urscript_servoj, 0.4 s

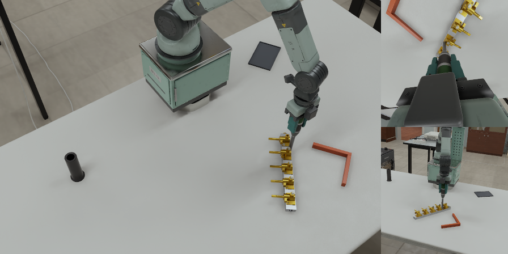R joints -20 39 -1 108 2 33 18, 440 126 164, 0 1 -100, 0 -100 -1, 32. Camera 962 -648 1276, -50 35 -79, 57 82 0
servoj([-0.3498, 0.6837, -0.0159, 1.8882, 0.0311, 0.5692, 0.3101])
rq_move(169)

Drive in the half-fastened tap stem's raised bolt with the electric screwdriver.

servoj([-0.3567, 0.6686, -0.0222, 1.8855, 0.0269, 0.5911, 0.3171])
rq_move(195)
